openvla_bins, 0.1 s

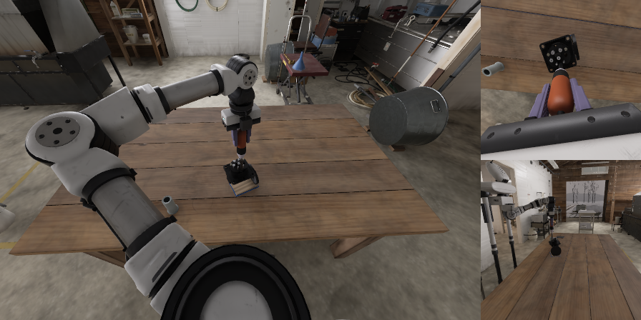R 3 -67 593, 1 67 75, 92 -29 25, 34. Base. Camera 1471, 0 -67 -75

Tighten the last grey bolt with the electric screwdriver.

128 122 125 128 128 128 0 128 128 128
